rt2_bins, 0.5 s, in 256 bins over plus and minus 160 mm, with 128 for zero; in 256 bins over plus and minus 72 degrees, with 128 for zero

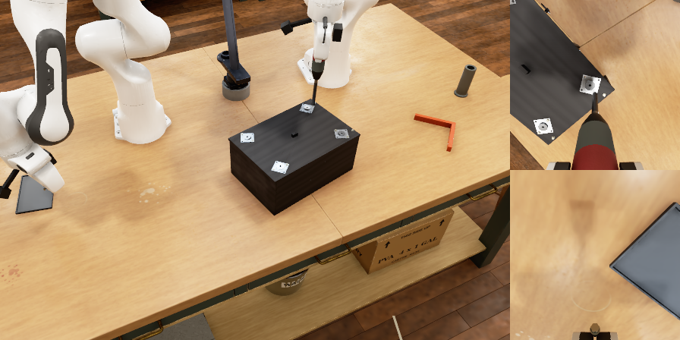R 285 -670 97, 3 19 -98, -89 -43 -11, 2. L 340 107 325, -2 -3 -100, -86 51 0, 36. Camera 1279 -528 998, -64 30 -71, 43 91 0

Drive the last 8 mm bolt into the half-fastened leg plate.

0 176 172 149 133 117 162 245 128 128 123 128 128 128 254
